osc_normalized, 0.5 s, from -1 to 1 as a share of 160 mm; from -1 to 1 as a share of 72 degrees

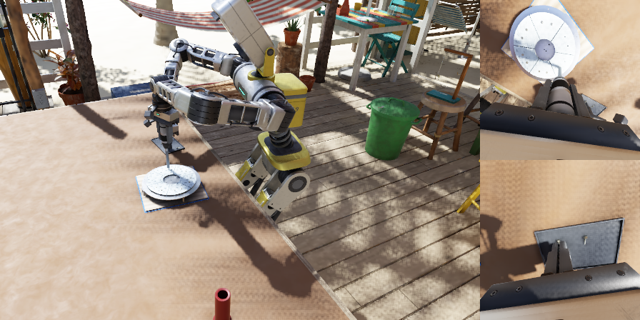R 388 -172 15, 0 0 -100, 41 -91 0, 2. L 414 37 180, 0 0 -100, 62 -79 0, 33. Base. Camera 498 1232 873, -25 -79 -55, -96 28 4

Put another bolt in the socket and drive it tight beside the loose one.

[0.000, 0.000, 0.000, 0.000, 0.000, 0.000, 0.99, -0.003, -0.001, -0.027, 0.000, 0.000, 0.000, 0.58, 0.000, 0.000, 0.000]
